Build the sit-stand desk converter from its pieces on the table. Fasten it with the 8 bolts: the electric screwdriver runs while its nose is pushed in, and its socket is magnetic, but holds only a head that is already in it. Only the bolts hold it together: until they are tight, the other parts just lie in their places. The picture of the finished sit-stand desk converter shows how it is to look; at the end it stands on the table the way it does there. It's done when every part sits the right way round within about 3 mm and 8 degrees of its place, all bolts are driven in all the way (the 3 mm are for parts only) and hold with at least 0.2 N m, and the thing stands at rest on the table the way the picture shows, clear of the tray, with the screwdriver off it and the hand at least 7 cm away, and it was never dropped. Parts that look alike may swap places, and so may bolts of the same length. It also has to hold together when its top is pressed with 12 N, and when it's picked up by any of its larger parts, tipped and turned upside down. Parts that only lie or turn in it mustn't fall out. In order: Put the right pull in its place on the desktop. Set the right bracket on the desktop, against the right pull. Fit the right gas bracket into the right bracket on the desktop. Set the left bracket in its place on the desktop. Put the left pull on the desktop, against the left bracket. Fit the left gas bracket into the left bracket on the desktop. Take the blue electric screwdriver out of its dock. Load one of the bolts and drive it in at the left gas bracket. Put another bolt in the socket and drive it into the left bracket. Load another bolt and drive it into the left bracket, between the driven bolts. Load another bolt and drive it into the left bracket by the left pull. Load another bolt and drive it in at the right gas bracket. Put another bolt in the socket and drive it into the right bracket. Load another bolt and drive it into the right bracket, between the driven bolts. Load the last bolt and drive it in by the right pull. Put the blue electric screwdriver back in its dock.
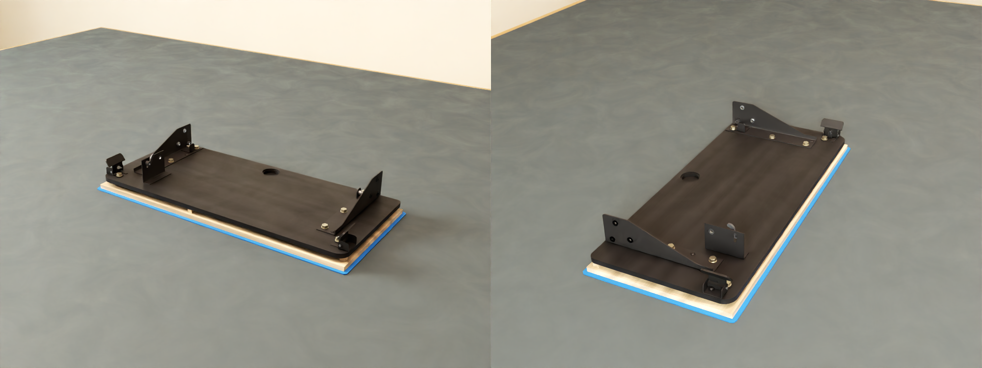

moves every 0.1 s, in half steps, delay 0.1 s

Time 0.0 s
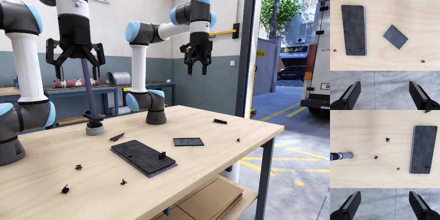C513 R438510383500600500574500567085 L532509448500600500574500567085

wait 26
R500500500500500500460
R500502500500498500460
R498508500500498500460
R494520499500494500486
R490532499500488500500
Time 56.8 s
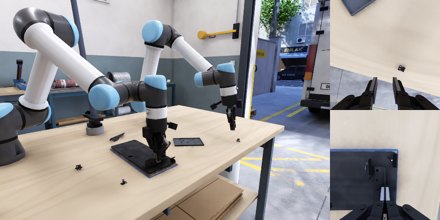C513 R491585414502600499565498424000 L585572474516599496545496589030

L566510522506512517500
L548508516503508512500
L531504510501504508500
L518502504502502504500
hold
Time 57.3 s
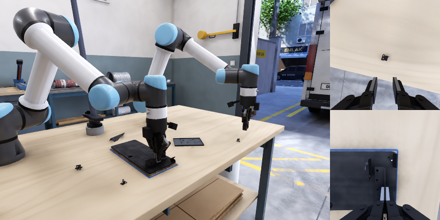C513 R491585414502600499565498424000 L601575479501600500554500584030

L502500500
hold
hold
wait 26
R500502500
R502504502
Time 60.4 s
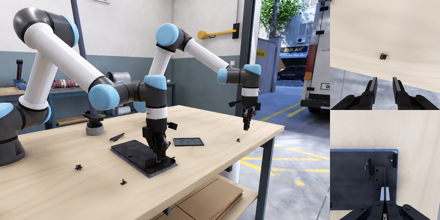C513 R491585414502600499565498424000 L602575479500600500554499584030

hold
R500502500
R500502500
R500504500
hold
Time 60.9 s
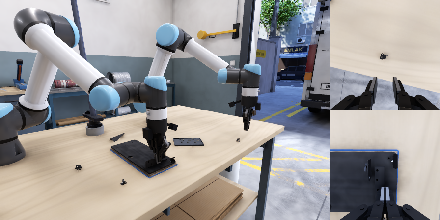C513 R491586414502600499565498424000 L602575479500600500554499584030

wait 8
R500502500
R500504500
R500506500
R500506500
R498506500
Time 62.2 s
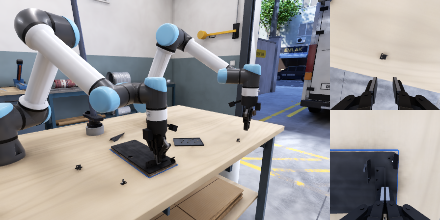C513 R491587414502600499565498424000 L602575479500600500554499584030

hold
R500504502
R500504502
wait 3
R500506502
hold
hold
R500504502
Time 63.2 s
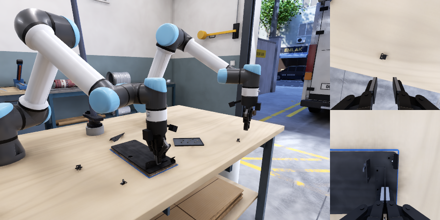C513 R491587414502600499565498424000 L602575479500600500554499584030

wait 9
R500504500500500500514
R500502500500500500504
hold
R500500500
hold
R500498502
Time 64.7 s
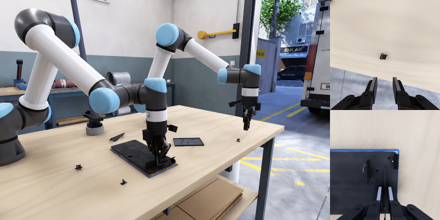C513 R491587414502600499565498424010 L602575479500600500554499584030

R500490500
R500480498
R500472498500500500520
R500470500
R500472500
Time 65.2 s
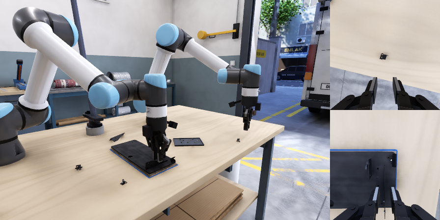C513 R491583414502600499565498424032 L602575479500600500554499584030

R500480500
R500490500
hold
hold
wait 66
R498498498500500500489
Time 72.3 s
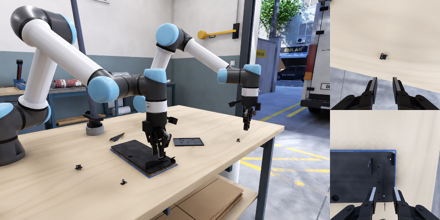C513 R491579414502600499565498424030 L602575479500600500554499584030

R498498498500496500500
R497496494500490500500
R491494489500480500500
R484490484498470500500
R476486481498456500500
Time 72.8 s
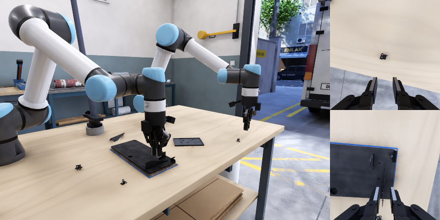C513 R489578412502600499573498432019 L602575479500600500554499584030

R471484476500446500500
R471484472500442500500
R470488468500438500500
R472490468500436500500
R470494466498436500500
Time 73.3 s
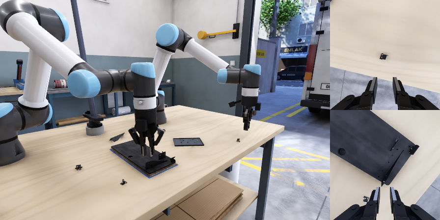C513 R481574405503600500598497479019 L602575479500600500554499584030

R470494468498436500500
R466498466500434500500
R466502466500434500500
R468506468498436500500
R469508470498438500500
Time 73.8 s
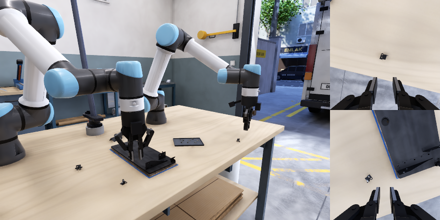C513 R473574396504600501592496540019 L602575479500600500554499584030

R469512472500440500500
R473518473500446500500
R479522477498454500500
R484526484498468500500
R489526491500478500500
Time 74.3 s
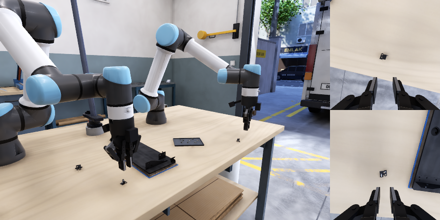C513 R466578389504600502561496579019 L602575479500600500554499584030

R495522495
R500512498498496500500
R500508500
hold
hold
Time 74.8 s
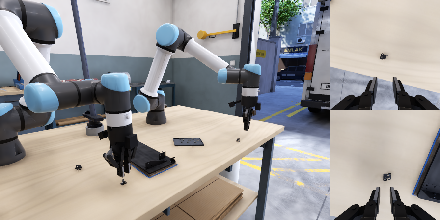C513 R464583388503600502555496583019 L602575479500600500554499584030

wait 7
R500502500
R502506500
R502512500500502502500
R500520502
R500524502
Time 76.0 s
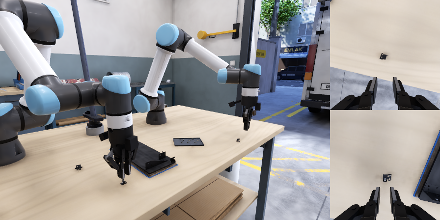C513 R465585388502600502556497583019 L602575479500600500554499584030

R502528500500502502500
R500526500
R500522500
R500514500
hold
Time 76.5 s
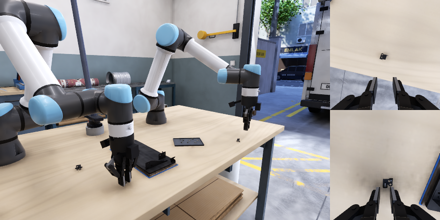C513 R465591388501600502557498582019 L602575479500600500554499584030

R500504500
R500502500
hold
R500500500500500500481
hold
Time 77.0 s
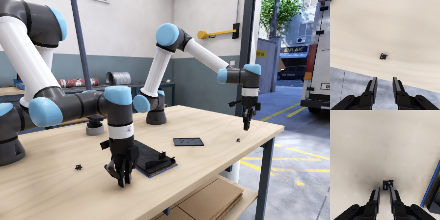C513 R465592388502600502557498582019 L602575479500600500554499584030

hold
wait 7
R500498500
R500496500
R500490500
R500480502
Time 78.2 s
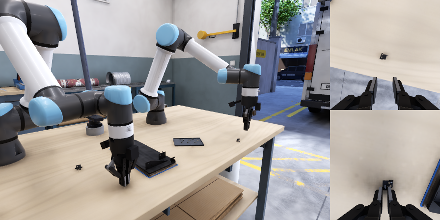C513 R465592388501600502557498582008 L602575479500600500554499584030

R502472502
R502468500
R500468500
R500478500
R502486500
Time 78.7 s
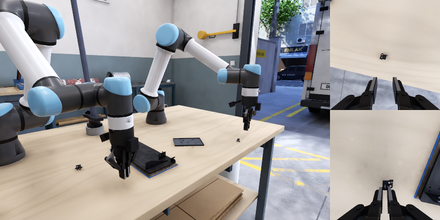C513 R465585388502600502557498582008 L602575479500600500554499584030

R500494500
hold
hold
hold
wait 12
R500498500500498500500 L494500499500502500500
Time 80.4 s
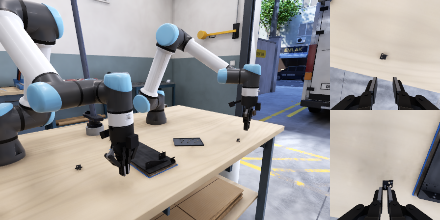C513 R465583388501600502557498582008 L602575479500600500554499584030

R502498500500492500500 L486502500500504500500
R504498504500486500500 L472500501500506500500
R503498508500478500500 L456498501500508500500
R505496511500464498500 L433496502500512500500
R507496513500454498500 L417498504500514500500
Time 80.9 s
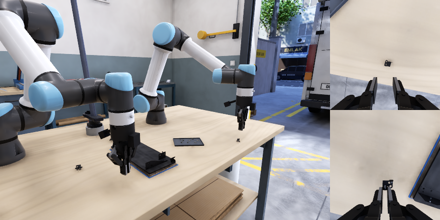C513 R466582390501600502544498590008 L594575479500600500559499581030

R508496515500446500500 L405498503500516500500
R508494519500442500500 L401500502500518500500
R510494521500438500500 L393498501500520500500
R510494519500436498500 L393496501500518502500
R510494517500436498500 L395498504500518502500
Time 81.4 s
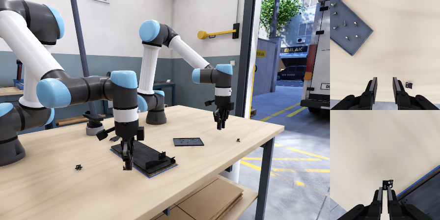C513 R468581394500600503491497600008 L567574480501600500571499570030

R512494518500436498500 L392500507500518502500
R512494520500436500500 L392502507500518502500
R512496520500436500500 L395502506502518502500
R514494520500436498500 L395502506502518502500
R514494520502438498500 L399502504500518500500
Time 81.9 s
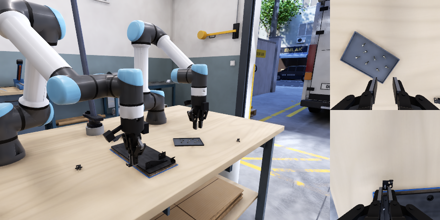C513 R471579400499600503435497576008 L537575482501600500582499557030

R512494520502436498500 L395500504500520500500
R510494519500436498500 L395498504500520502500
R510496519500436498500 L397498504500518502500
R512496520500436498500 L397498504500518502500
R512496522500436498500 L393498503500518502500
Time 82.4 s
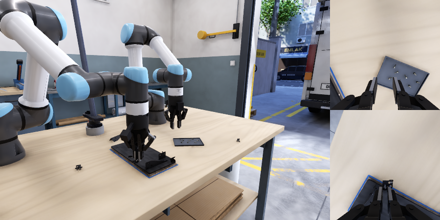C513 R474578405498600503403498524008 L509575483502600500591499541030

R512494520500436498500 L395498504500518502500
R510496519500436500500 L395496504500518502500
R510496519500438500500 L395498504500518504500
R510498517500442498500 L395502502500518504500
R510500515500446498500 L395506500500518502500
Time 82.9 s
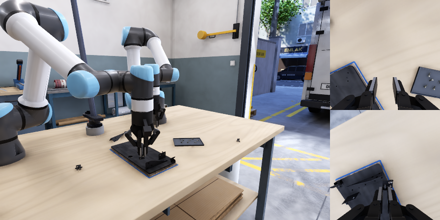C513 R477577410498600502406498465008 L480574484501600499597499525030

R509506513500454498500 L395504500500520502500
R505512509500464498500 L397500500500520502500
R504520504500476500500 L397500500500518502500
R502526502500486500500 L399500502500518504500
R502528500 L405500501502516504500
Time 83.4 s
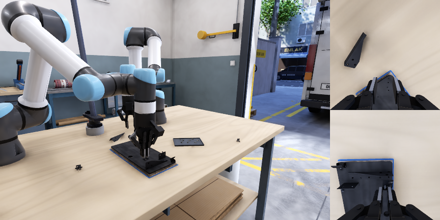C513 R479580413497600501424499435008 L451575484502600499600498507030

R502524500 L415500500500514502500
R502518500 L434500500500512502500
R500512500 L450500498500510504500
R500508500500498500500 L470500498
L484500500500502502500
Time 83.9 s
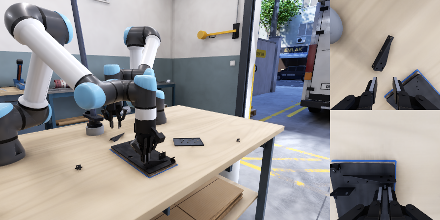C513 R479585413498600501425499434008 L433575485501600500600499495030

L492500499
hold
hold
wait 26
R500502500
hold
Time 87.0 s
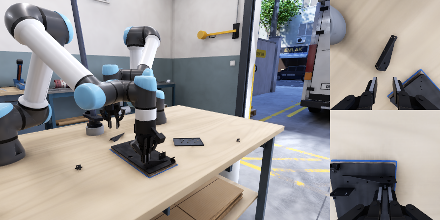C513 R480585413498600501425499434008 L431575485500600500600500495030

R500504498
hold
R502504498
hold
R502504498
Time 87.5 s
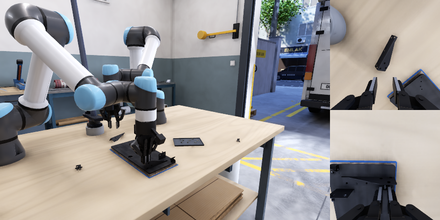C513 R480586413498600501425499434008 L431575485500600500600500495030

hold
hold
hold
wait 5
R500502500
hold
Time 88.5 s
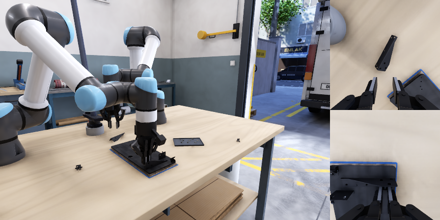C513 R480587413498600501425499434008 L431575485500600500600500495030

R500502500
R500502500
R500504500
R500504500
R500504500
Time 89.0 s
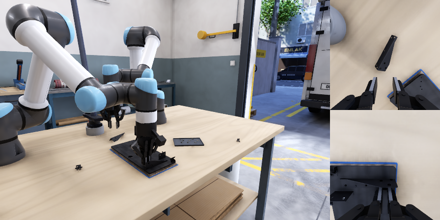C513 R480587413498600501425499434008 L431575485500600500600500495030

hold
hold
R500504500
hold
R500502500
hold
